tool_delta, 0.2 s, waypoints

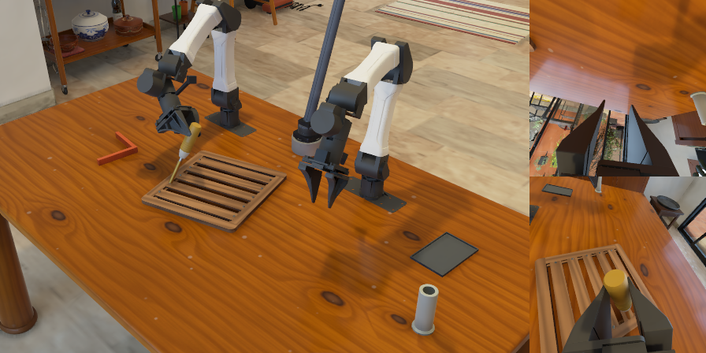R -208 853 1578, 37 55 -75, -69 -38 -62, 31. L 124 878 1275, -31 81 -49, 85 0 -53, 40. Camera 1026, -1 54 84, 100 2 0

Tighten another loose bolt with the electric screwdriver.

R498507497502502504490
